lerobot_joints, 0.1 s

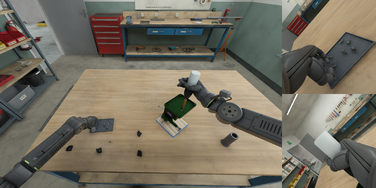R joints 52 76 -69 125 130 19 34, 519 -172 379, 34 94 3, 94 -34 3, 0, tips 15 44 98, 17 46 104, 4 37 100, -10 43 104, -24 62 92. L joints 13 46 -31 94 31 -49 26, 513 304 17, 0 0 -100, -100 8 0, 5, tips 15 -27 91, 15 -52 91, 6 -37 62, -8 -34 55, -18 -33 50. Torso joints 762. Base. Camera 136 0 676, 72 0 -69, 0 -100 0
{"right_j1.pos": 52.0, "right_j2.pos": 75.8, "right_j3.pos": -69.0, "right_j4.pos": 125.2, "right_j5.pos": 130.0, "right_j6.pos": 19.0, "right_j7.pos": 33.6, "right_grip.pos": 0, "right_thumb_x.pos": 14.8, "right_thumb_y.pos": 44.1, "right_thumb_z.pos": 97.5, "right_index_x.pos": 17.3, "right_index_y.pos": 46.5, "right_index_z.pos": 104.4, "right_middle_x.pos": 4.2, "right_middle_y.pos": 37.0, "right_middle_z.pos": 100.0, "right_ring_x.pos": -10.5, "right_ring_y.pos": 42.8, "right_ring_z.pos": 103.6, "right_little_x.pos": -23.9, "right_little_y.pos": 61.9, "right_little_z.pos": 91.9, "left_j1.pos": 13.1, "left_j2.pos": 46.0, "left_j3.pos": -30.9, "left_j4.pos": 93.7, "left_j5.pos": 30.7, "left_j6.pos": -48.9, "left_j7.pos": 26.2, "left_grip.pos": 6, "left_thumb_x.pos": 14.7, "left_thumb_y.pos": -26.9, "left_thumb_z.pos": 90.7, "left_index_x.pos": 15.0, "left_index_y.pos": -52.4, "left_index_z.pos": 91.4, "left_middle_x.pos": 5.7, "left_middle_y.pos": -36.7, "left_middle_z.pos": 62.4, "left_ring_x.pos": -8.4, "left_ring_y.pos": -33.6, "left_ring_z.pos": 55.4, "left_little_x.pos": -18.0, "left_little_y.pos": -32.9, "left_little_z.pos": 50.2, "t1.pos": 762.1, "forward.pos": 0.0, "left.pos": 0.0, "turn_left.pos": 0.0}

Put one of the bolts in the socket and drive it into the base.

{"right_j1.pos": 52.4, "right_j2.pos": 76.0, "right_j3.pos": -69.2, "right_j4.pos": 125.3, "right_j5.pos": 130.6, "right_j6.pos": 18.9, "right_j7.pos": 33.0, "right_grip.pos": 0, "right_thumb_x.pos": 22.3, "right_thumb_y.pos": 71.7, "right_thumb_z.pos": 74.6, "right_index_x.pos": 16.4, "right_index_y.pos": 19.2, "right_index_z.pos": 88.2, "right_middle_x.pos": 4.2, "right_middle_y.pos": 37.0, "right_middle_z.pos": 99.4, "right_ring_x.pos": -10.5, "right_ring_y.pos": 41.8, "right_ring_z.pos": 103.6, "right_little_x.pos": -24.4, "right_little_y.pos": 62.1, "right_little_z.pos": 91.9, "left_j1.pos": 13.1, "left_j2.pos": 44.5, "left_j3.pos": -31.7, "left_j4.pos": 91.5, "left_j5.pos": 29.8, "left_j6.pos": -47.1, "left_j7.pos": 25.6, "left_grip.pos": 6, "left_thumb_x.pos": 14.7, "left_thumb_y.pos": -27.0, "left_thumb_z.pos": 90.7, "left_index_x.pos": 15.0, "left_index_y.pos": -52.4, "left_index_z.pos": 91.3, "left_middle_x.pos": 5.6, "left_middle_y.pos": -35.9, "left_middle_z.pos": 62.0, "left_ring_x.pos": -8.4, "left_ring_y.pos": -33.9, "left_ring_z.pos": 54.9, "left_little_x.pos": -17.9, "left_little_y.pos": -32.9, "left_little_z.pos": 50.2, "t1.pos": 762.2, "forward.pos": 0.0, "left.pos": 0.0, "turn_left.pos": 0.0}
